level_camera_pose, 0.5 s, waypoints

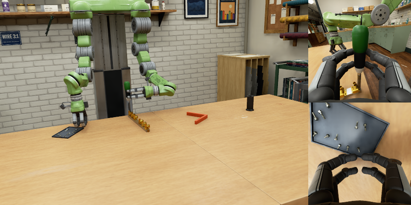R -408 462 1353, 6 100 0, -9 1 100, 8, tips 18 -12 131, 18 12 130, -18 12 131, -18 -12 130. L -170 343 1581, -98 4 -18, -17 13 98, 22, tips 19 19 145, 18 -19 145, -18 -19 145, -18 19 146. Base. Camera 1242, -1 25 97, 100 5 0
R398616588506600500491501600008t500500500i500500500m500500500r500500500 L457586645402504482483513598022t500500500i500500500m500500500r500500500 B500500500

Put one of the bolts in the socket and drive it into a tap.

Rt500500501r500500501 L458586645402504483483513598007t500470484i499544471m500543472r500456473
